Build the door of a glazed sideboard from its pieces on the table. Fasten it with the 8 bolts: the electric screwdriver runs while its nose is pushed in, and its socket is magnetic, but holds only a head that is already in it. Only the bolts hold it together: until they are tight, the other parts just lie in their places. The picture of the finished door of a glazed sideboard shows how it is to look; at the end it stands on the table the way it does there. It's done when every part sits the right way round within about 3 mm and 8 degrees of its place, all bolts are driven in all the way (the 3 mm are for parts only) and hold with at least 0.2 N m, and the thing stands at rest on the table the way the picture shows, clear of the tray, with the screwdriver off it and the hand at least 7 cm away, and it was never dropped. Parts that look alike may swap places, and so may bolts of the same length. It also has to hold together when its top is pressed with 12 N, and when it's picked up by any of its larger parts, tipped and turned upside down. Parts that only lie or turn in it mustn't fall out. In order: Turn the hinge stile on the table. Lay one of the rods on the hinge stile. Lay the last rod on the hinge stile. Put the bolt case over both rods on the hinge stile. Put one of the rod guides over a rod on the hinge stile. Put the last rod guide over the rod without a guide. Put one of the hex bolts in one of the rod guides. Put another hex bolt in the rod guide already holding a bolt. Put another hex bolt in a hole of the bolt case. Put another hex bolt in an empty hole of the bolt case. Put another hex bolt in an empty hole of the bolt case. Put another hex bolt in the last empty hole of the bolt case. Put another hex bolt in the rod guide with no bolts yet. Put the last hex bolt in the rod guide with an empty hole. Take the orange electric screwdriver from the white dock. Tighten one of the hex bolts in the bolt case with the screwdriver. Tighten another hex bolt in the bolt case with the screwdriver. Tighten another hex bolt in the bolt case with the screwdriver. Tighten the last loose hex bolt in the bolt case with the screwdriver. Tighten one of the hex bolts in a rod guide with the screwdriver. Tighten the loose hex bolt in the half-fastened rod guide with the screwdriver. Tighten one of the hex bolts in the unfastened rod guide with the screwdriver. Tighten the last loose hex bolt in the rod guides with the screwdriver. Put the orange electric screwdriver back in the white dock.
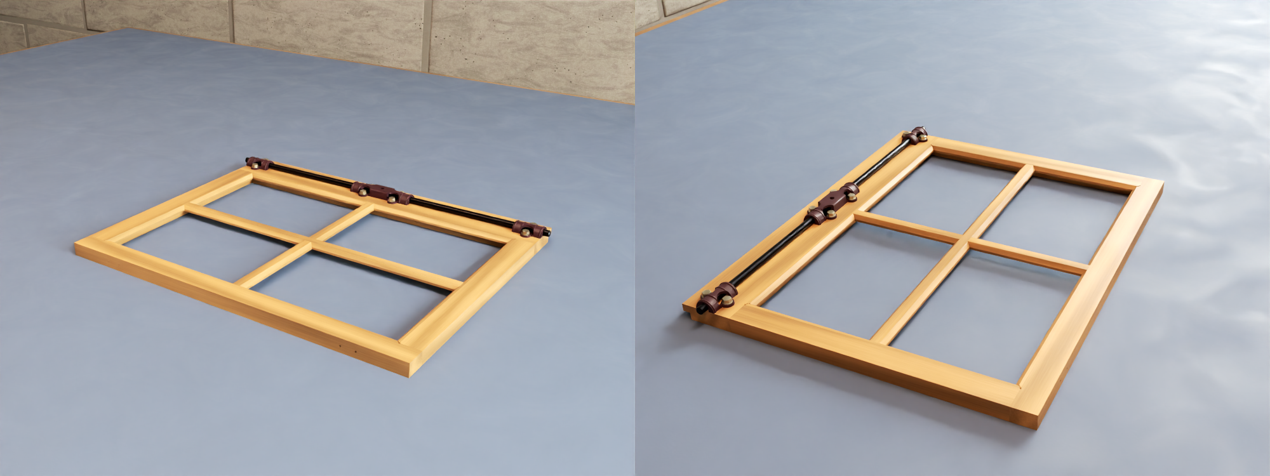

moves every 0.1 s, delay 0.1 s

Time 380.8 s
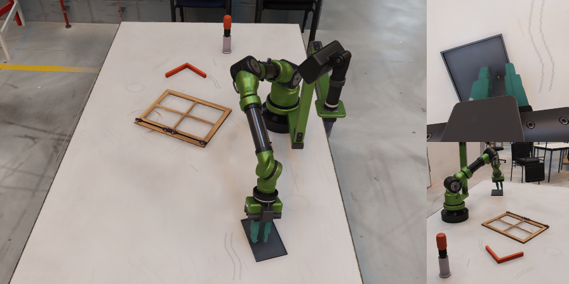C544 R528753410492593464402486486022e520669501

hold
hold
hold
hold
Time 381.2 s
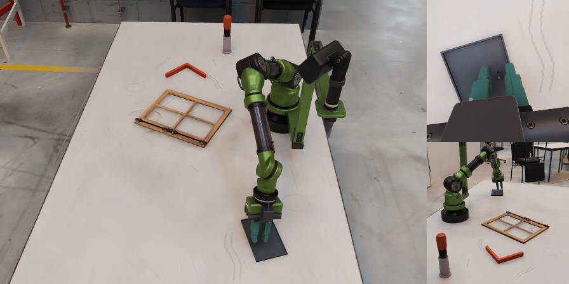C544 R528754410492593464402486486022e524666500

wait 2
R499499503502500499500
R498499506506501498500
R497499508511501497500
R498498510516502496500
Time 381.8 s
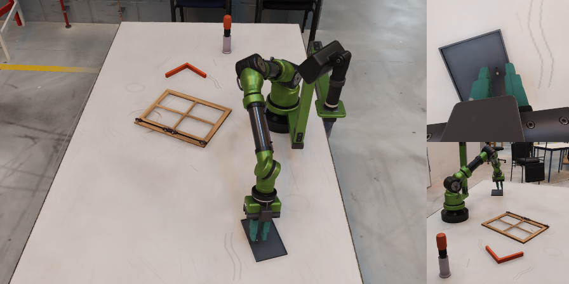C544 R527753413494596473402490486022e524667499

R498499510517502496500
R499501508515502496500
R500505505510502497500
R500508502505501498500
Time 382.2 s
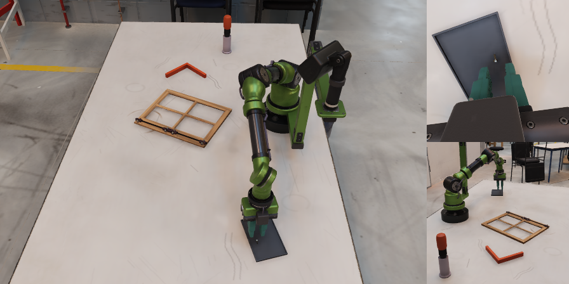C544 R527754416499600494401499488022e526673494

R499506501502501499500e498508497
hold
hold
hold
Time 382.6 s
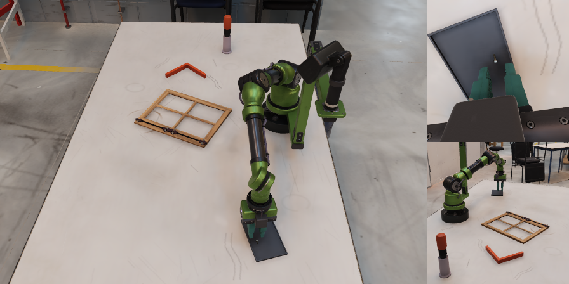C544 R527755416500600496401500488022e526675493

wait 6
R500501500500500500489
R501505500
R501508500499499500500
R501508500
R500507500
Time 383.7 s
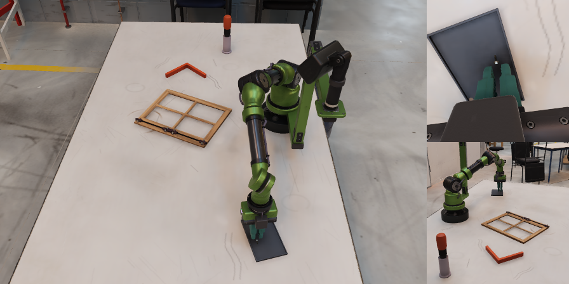C544 R527757416500600495401500488011e525676493

R500507500
R500506500
hold
R500501500500500500489
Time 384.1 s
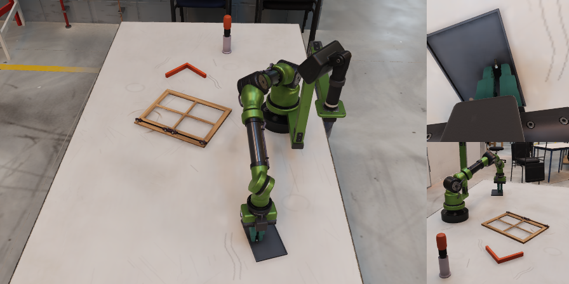C544 R527760416500600495401500488011e525677493

R500500500
hold
hold
hold
hold
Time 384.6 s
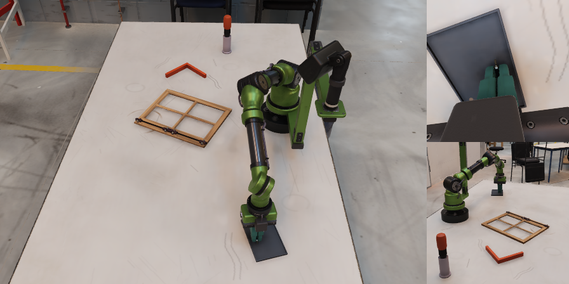C544 R527760416500600495401500488006e525677493

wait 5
Re514490497
hold
hold
R499497500
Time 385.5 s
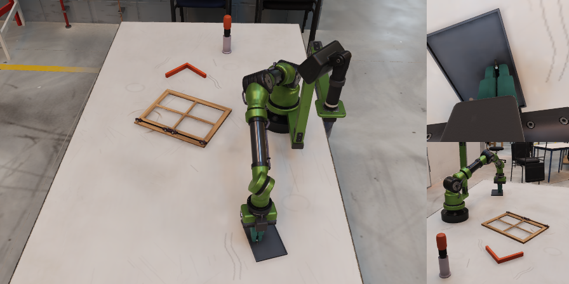C544 R527760416500600495401500488006e529674492

R500490500e496498503
R497481503501504500500e494496506
R492473510504511500500e493491509
R486471520506518500500
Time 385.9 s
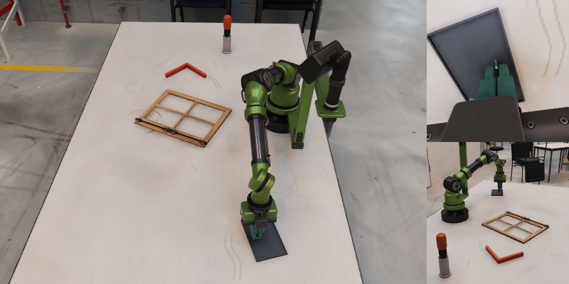C544 R526754417500600496400500492006e527672494

R478478532509523499500
R472487540510527498500
R470491543511530497500
R470492543511532496500
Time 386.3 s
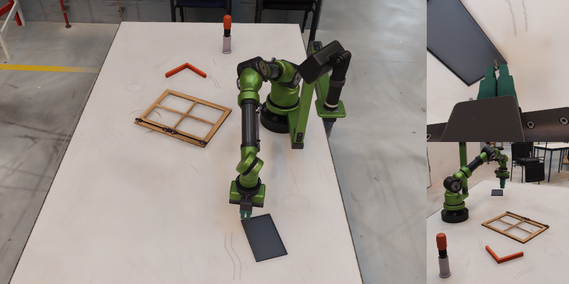C544 R516746431503600508404500528006e523665502

R471493543511533495500
R471494541510533493500
R472495539509534491500
R472496538508534490500
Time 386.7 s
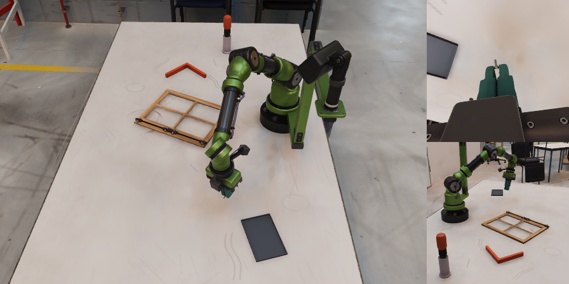C544 R503743450519597518429500571006e516663510

R472497537507534490500
R472498537506534489500
R472499535504534488500
R473499534502534488500
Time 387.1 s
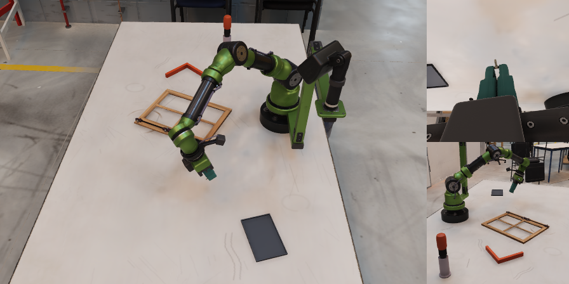C544 R491741466542590511474500597006e507663521

R475499534501533488500
R475499535499533488500
R475499535497534488500
R476498535496534489500
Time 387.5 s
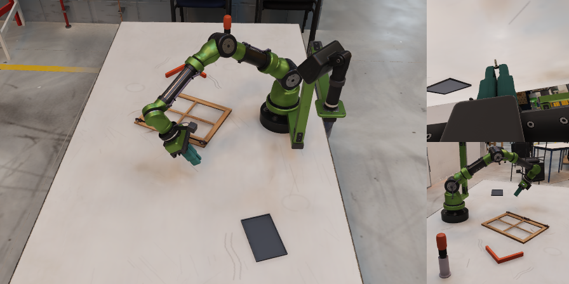C544 R480741481557580485525500597006e501663537

R476498534495534490500
R475498534494534490500
R474500534492534491500
R473502536491534492500
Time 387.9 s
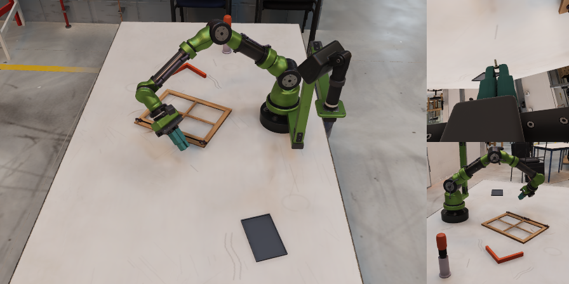C544 R469740496552569449570500572006e500661554

R472502538490534493500
R471503540489534495500e506501542
R469505541489534497500
R468507541489533498500
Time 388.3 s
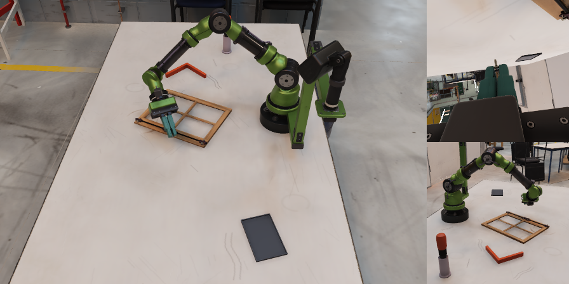C544 R456741513523554419596500527006e503661572

R468508543488532499500
R469508543489531501500
R469509542491528502500
R471509538492524502500
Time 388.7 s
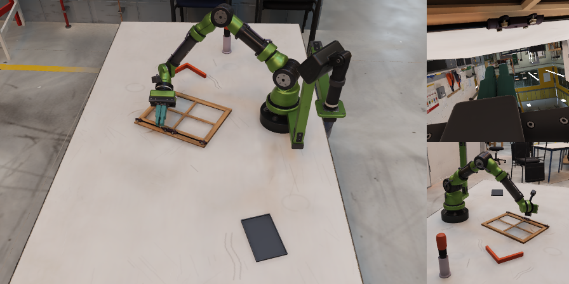C544 R443745531482540410598500480006e505665586

R475507532494518502500
R481507524496513502500
R489509515498508501500
R496508507499505500500
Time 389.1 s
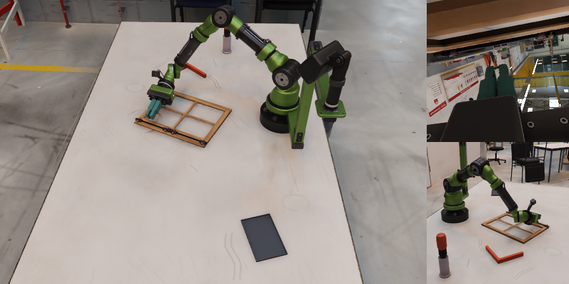C544 R433748544459531414590500457006e506671592

hold
R500501500
hold
hold
hold
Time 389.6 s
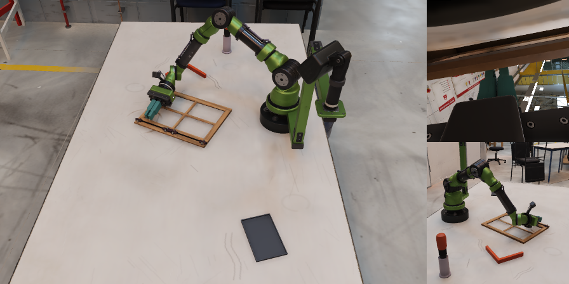C544 R432750545457531415589500454006e506671592

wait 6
R499500501
R495500503499500501500
R489500506
R484500509
R481500510
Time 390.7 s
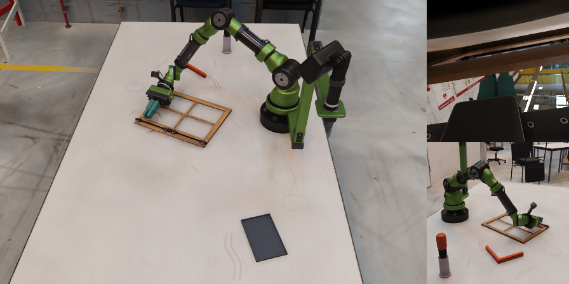C544 R429750547457530415589500455006e504674592

R482501509
R486502507
R493504505
R498505502
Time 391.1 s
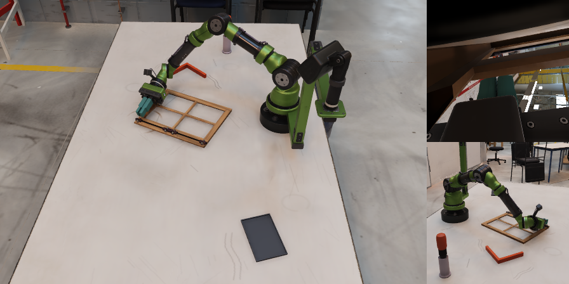C544 R422751551457530415589500455006e502679592

hold
hold
hold
hold
hold
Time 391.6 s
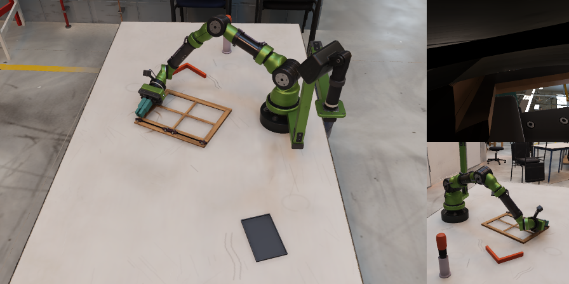C544 R422752551457530415589500454006e501679592

R500502500
R500505500
R500506500
hold
hold
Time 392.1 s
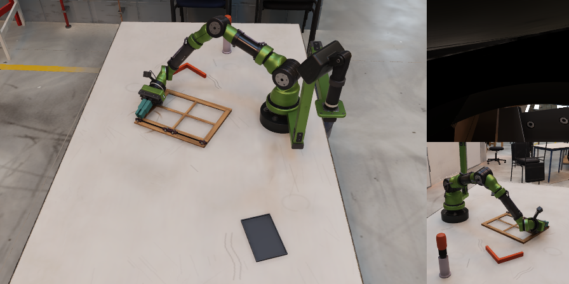C544 R422754551457530415589500454006e501681592

hold
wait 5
R501500500500500500514
R501500500500500500505
R500500500
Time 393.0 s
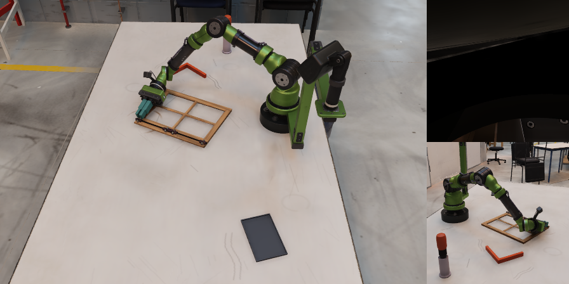C544 R423754551457530415589500454006e501680592

hold
hold
hold
hold
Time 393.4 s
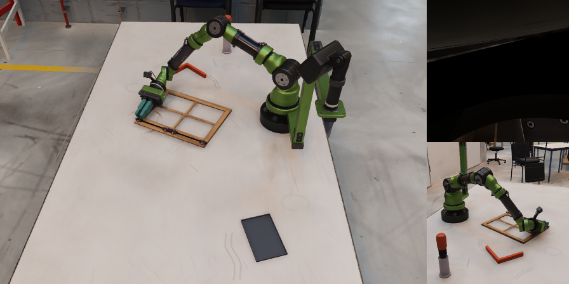C544 R422754551457530415589500454011e501680592

hold
R500499500
R500495500
R501490499
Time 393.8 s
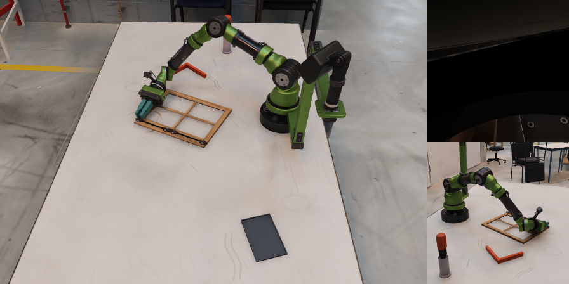C544 R423753551457530415589500454011e501680592

R506488497
R511490494
R516493491
R519496489
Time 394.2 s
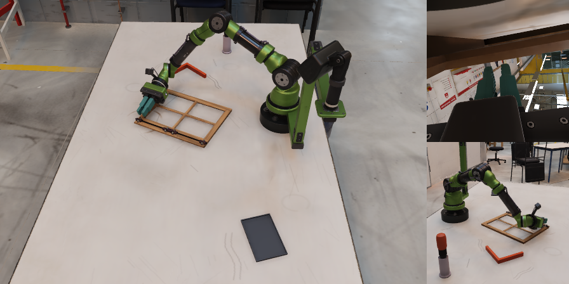C544 R427749548456530415589500454011e504674592

R516498490
R511499494
R506499497
hold
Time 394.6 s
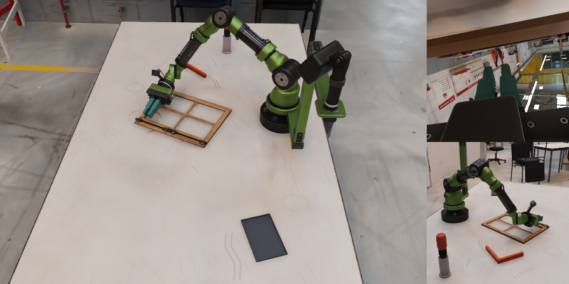C544 R432748545456530415589500454011e506670592

hold
hold
Re496498492
hold
hold
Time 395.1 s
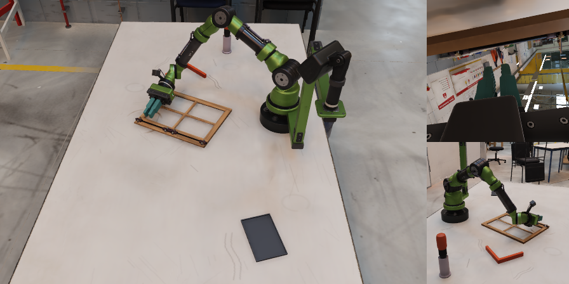C544 R432748545457530415589500455011e505670590

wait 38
R500500500500500500540
R500495500500500500540
R500489501500500500540
R500477501501500499540
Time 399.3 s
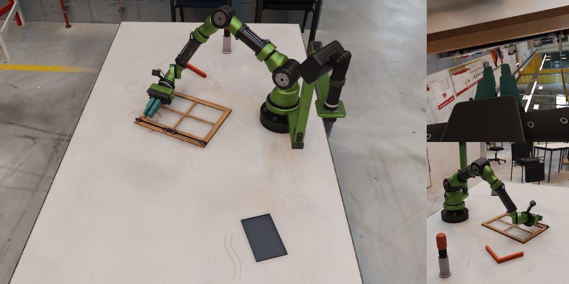C544 R432746545457530415589500454012e506668590

R500466501503500498540
R499457499504500498500
R499451498505500498500
R500450499506500497500
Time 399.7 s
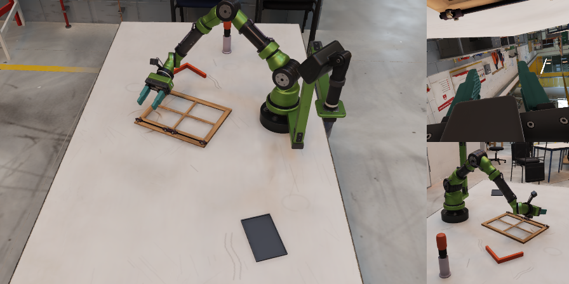C544 R432731546457535417589500454058e513655583

R503451502507501496500
R509458513508501496500
R514467528509501495500
R520478538509501495500
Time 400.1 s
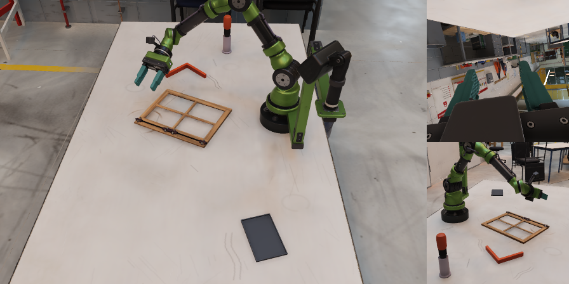C544 R435711549458547422588500453058e524643575

R524487543509500495500
R526492544509500495500
R527492545510500495500
R527492545510501494500
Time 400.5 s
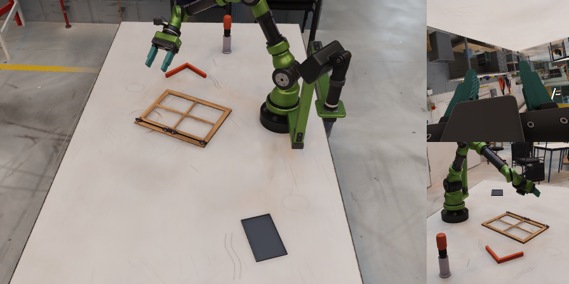C544 R445705568462560430588500452058e531639575

R526492545510501494500
R525494546511500494500
R526497547511500494500
R527498547511500494500
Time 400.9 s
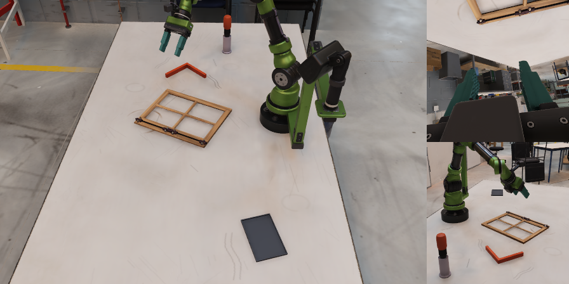C544 R457702588467574441587500451058e536638577

R528498547511501494500
R528499547511501494500
R527499547511501493500
R527500548511501493500
